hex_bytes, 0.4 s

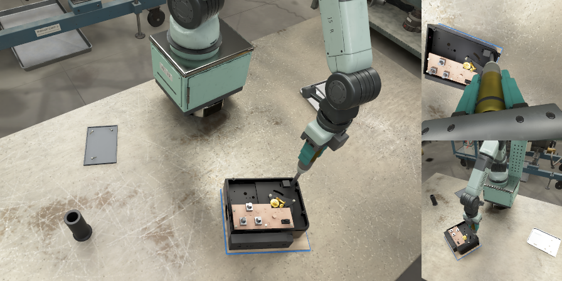R 292 613 435, -2 100 0, 82 1 57, 34. Camera 829, 6 80 60, 100 -8 0

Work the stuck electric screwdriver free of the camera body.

800800800800800800BF5
